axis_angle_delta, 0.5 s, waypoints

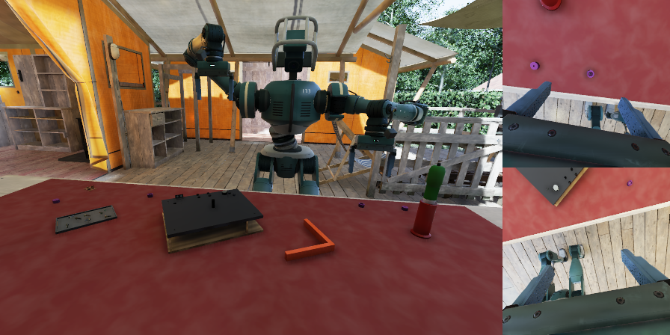R 379 -297 361, 0 0 -100, 0 -100 0, 110. L 453 266 127, 13 -3 -99, -8 -100 2, 110. Base. Camera 1261 -47 370, -95 -12 -30, -13 99 2

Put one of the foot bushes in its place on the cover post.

right position: 0.0 0.0 0.0
left position: -2.6 1.4 -0.5; rotation: 0.13 0.86 0.50 9.0
